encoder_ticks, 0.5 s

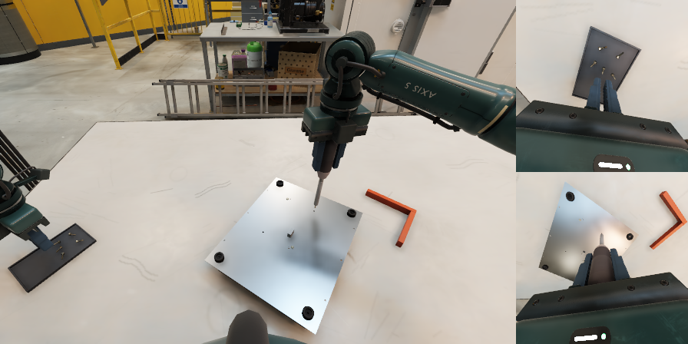R joints 89 34 -78 89 -91 102 44, 503 -159 205, 0 0 -100, 18 -98 0, 30. L joints 77 75 -91 90 -93 76 -11, 432 466 50, 0 0 -100, -44 -90 0, 8. Torso joints 340. Base. Camera 114 -3 517, 76 -3 -65, -3 -100 0
3057,2436,1165,3062,1010,3207,2552,30,2923,2905,1009,3073,987,2914,1924,8,340,0,0,2048

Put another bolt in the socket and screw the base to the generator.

3050,2437,1162,3067,1005,3201,2554,1,2923,2905,1009,3074,987,2914,1924,9,340,0,0,2048
